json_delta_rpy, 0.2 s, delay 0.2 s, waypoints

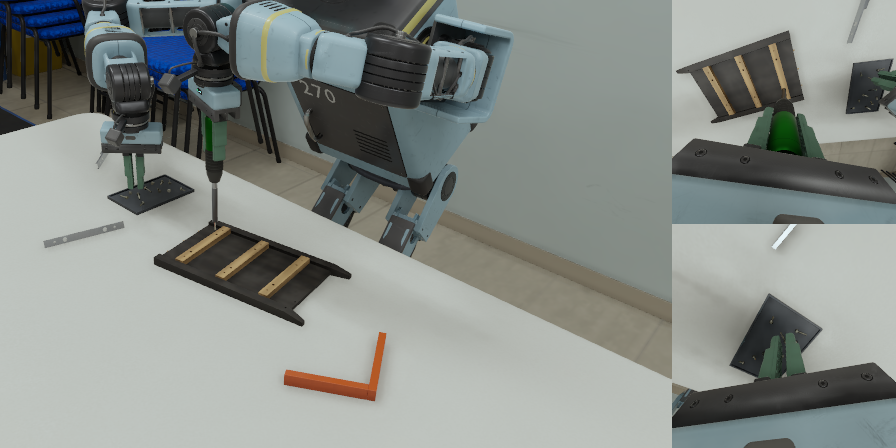R 460 -226 803, -1 0 -100, 72 -70 0, 8. L 461 5 954, 0 0 -100, -34 -94 0, 31. Base. Camera 1222 830 1461, -70 -51 -50, -62 78 8

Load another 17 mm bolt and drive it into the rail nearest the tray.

{"right": {"position": {"x": -0.6, "y": 0.5, "z": 0.0}, "rotation": {"roll": 0.2, "pitch": -0.1, "yaw": -0.3}, "grip": 0.08}, "left": {"position": {"x": -3.1, "y": -0.1, "z": -2.0}, "rotation": {"roll": -0.2, "pitch": -0.1, "yaw": 0.0}, "grip": 0.00}}
